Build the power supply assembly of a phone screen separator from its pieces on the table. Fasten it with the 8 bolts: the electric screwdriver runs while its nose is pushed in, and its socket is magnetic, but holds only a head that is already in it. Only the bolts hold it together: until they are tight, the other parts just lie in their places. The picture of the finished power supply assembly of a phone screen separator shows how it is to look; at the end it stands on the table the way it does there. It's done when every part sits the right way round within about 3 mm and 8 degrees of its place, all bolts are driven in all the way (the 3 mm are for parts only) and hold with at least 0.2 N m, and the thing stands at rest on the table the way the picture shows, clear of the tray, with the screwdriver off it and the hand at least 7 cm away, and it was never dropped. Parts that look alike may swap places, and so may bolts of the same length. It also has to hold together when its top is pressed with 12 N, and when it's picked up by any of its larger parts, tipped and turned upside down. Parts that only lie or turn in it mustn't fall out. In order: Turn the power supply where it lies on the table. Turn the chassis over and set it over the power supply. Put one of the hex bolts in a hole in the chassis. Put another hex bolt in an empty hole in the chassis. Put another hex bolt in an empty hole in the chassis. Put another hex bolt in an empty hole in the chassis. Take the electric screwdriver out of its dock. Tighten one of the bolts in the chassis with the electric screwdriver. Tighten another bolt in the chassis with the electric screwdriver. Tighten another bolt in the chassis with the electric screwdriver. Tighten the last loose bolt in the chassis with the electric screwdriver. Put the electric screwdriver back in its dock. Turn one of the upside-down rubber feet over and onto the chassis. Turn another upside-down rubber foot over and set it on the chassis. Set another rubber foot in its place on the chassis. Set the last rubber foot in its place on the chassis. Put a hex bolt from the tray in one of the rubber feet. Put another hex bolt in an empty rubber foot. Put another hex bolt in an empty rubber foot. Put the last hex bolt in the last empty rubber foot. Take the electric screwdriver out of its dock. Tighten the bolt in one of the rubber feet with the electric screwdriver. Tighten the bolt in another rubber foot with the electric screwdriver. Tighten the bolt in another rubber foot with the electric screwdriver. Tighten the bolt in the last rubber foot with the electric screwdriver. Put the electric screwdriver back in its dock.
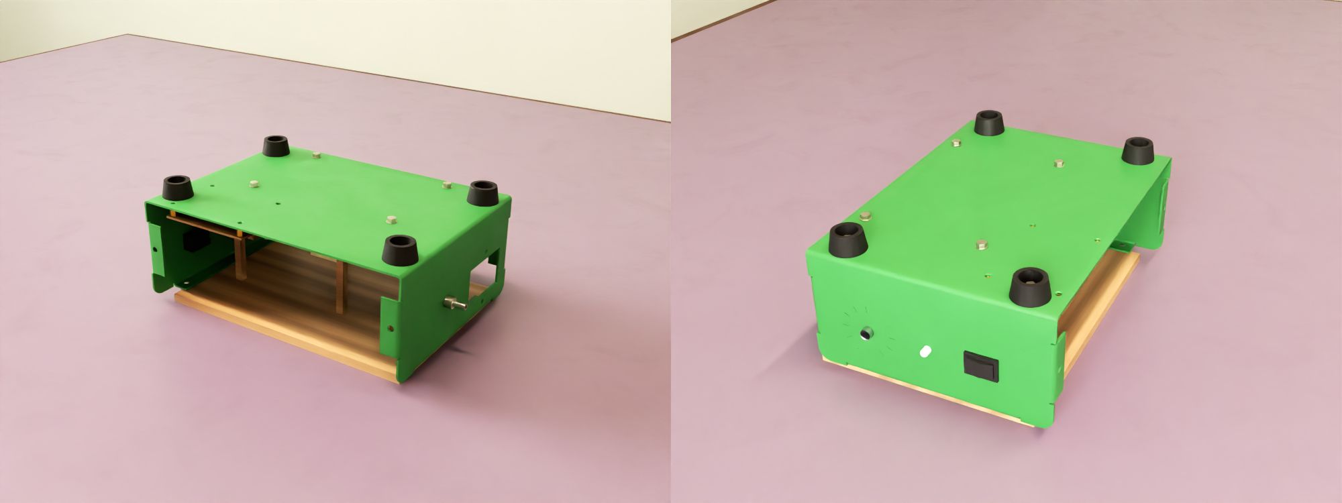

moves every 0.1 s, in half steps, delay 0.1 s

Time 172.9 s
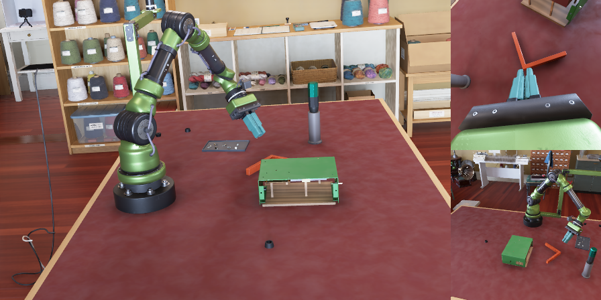C520 R518650690545573448424500434006e464557668

R559476404468500473500
R557478406469500475500
R555478405469500475500
R555476405468500473500
R555474407468498473500
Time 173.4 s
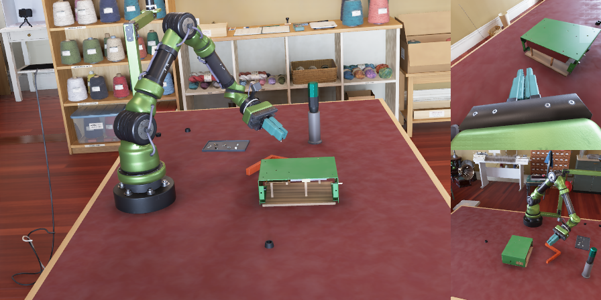C520 R532644667558546433425500434006e465558669

R552476409469498475500
R550478409471500475500
R545488420475500478500
R538500435480500483500
R529514456487500490500
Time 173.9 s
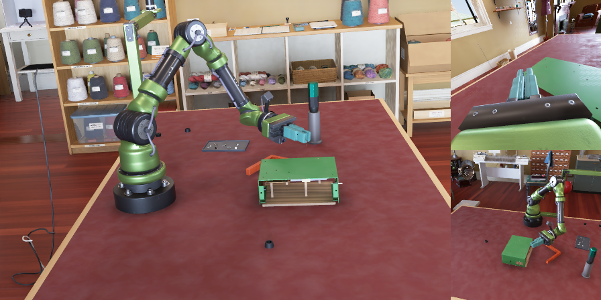C520 R547638640566509425425500434006e472565672

R518524472493500495500
R510524485
R505516493
R502508498
hold
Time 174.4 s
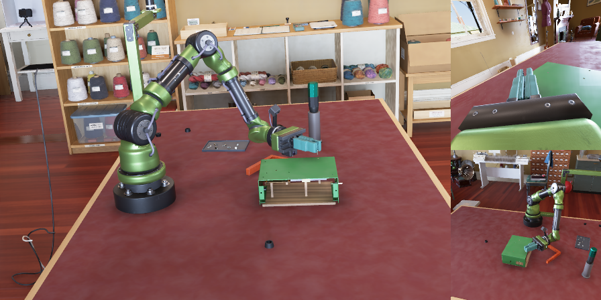C520 R552642633566500425425499434006e478573674

hold
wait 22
R500502498
hold
R500504498
R500506498
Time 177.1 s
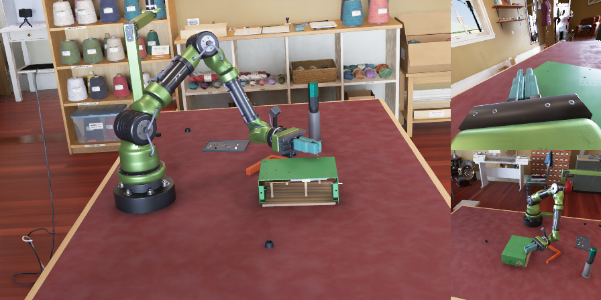C520 R552643633566501425425499434006e479573674

R502508498
R502506500
R500504500
R500502500
R500502500
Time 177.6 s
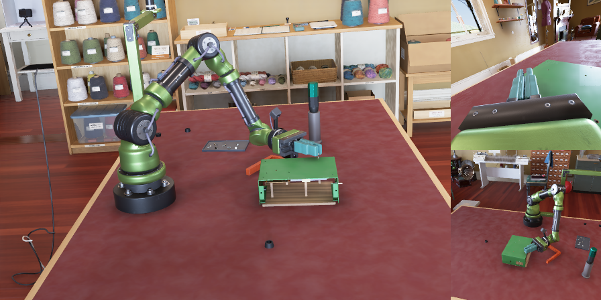C520 R553644632566501425425499434006e479575675

hold
hold
R500502502
hold
R500502500
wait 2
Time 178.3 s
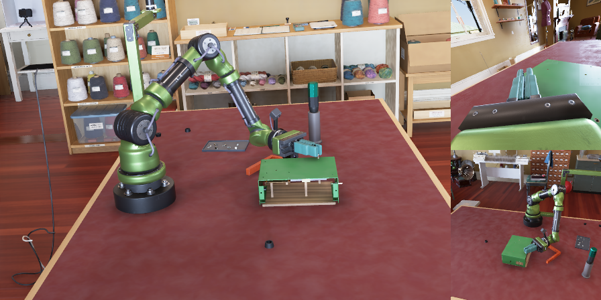C520 R553645632566501425425499434006e480575675

R500502502
hold
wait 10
R500502502
hold
R498504502
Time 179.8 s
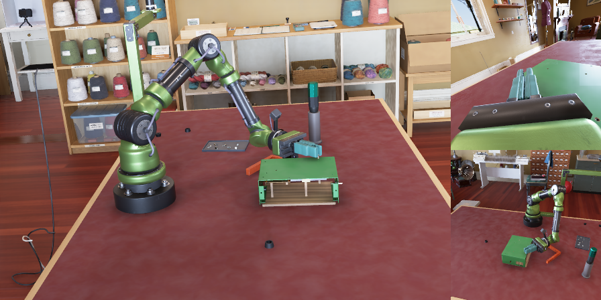C520 R553645632566501425425499434006e480575675

R498504502
R498506502
hold
hold
hold
